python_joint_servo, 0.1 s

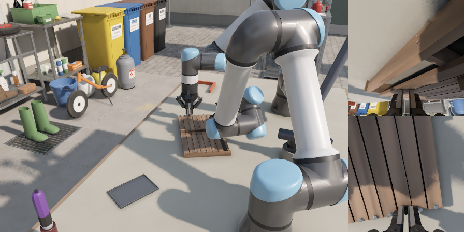R joints 17 16 120 136 90 -87, 488 -144 814, 0 0 -100, 97 26 0, 6. L joints 55 35 126 205 108 18, 360 -106 811, 64 -37 -68, 50 87 0, 8. Camera 72 1046 1454, 34 -82 -47, -93 -38 -2
right.servo_j([0.305, 0.273, 2.090, 2.368, 1.567, -1.525])
right.gripper.move(0.006)
left.servo_j([0.955, 0.603, 2.203, 3.584, 1.886, 0.307])
left.gripper.move(0.008)

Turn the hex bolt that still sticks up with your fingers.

right.servo_j([0.304, 0.273, 2.090, 2.358, 1.576, -1.525])
right.gripper.move(0.000)
left.servo_j([0.950, 0.629, 2.196, 3.575, 1.874, 0.308])
